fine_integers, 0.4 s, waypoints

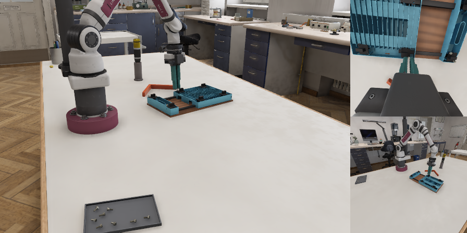R 373 150 814, 2 -10 -99, -98 -22 0, 6. Camera -106 -1009 1186, 35 86 -38, 93 -38 0
37275,14987,81418,23956,-19235,1234,601

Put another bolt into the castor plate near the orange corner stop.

37281,14989,81157,23954,-19241,1234,354
